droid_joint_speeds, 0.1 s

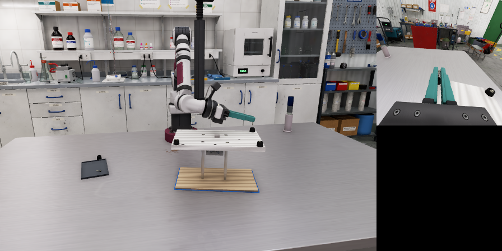R joints 6 43 105 52 94 5, 414 195 207, 6 96 -26, 100 -6 0, 6. Camera 1274 -168 449, -95 15 -28, 16 99 -1

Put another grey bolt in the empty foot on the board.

[0.00, 0.02, 0.00, 0.01, -0.01, -0.01, 1.00]
